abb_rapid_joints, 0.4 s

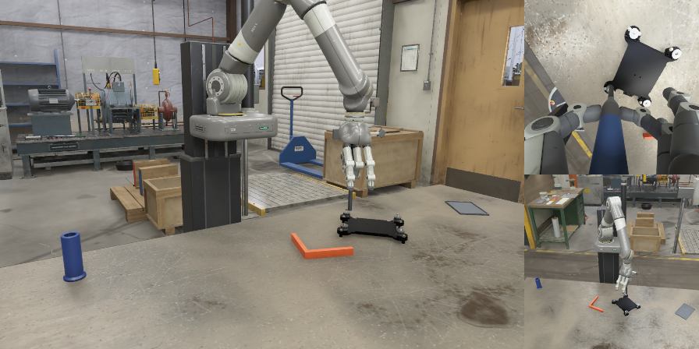R joints -26 31 2 116 -11 37 47, 485 221 152, 0 0 -100, 88 -47 0, 22, tips 0 -26 157, 30 94 176, 0 20 160, -30 94 176. Torso joints 804. Base. Camera 1335 -644 426, -83 52 -22, 53 85 0
MoveAbsJ [-25.7,31.3,2.0,116.5,-11.4,37.3,47.4], vmax, fine, tool0;
g_MoveTo 22.5;
Set_thumb [0.0,-25.8,157.3];
Set_index [30.3,94.1,176.0];
Set_middle [0.0,20.0,159.9];
Set_ring [-30.3,94.3,176.3];
Set_torso [804.0];
Set_base [0.0,0.0,0.0];

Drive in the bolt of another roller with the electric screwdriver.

g_MoveTo 7.7;
Set_thumb [0.0,-10.6,149.7];
Set_middle [0.0,-5.0,145.0];
Set_ring [-30.3,94.2,176.3];
Set_base [0.2,0.0,0.0];
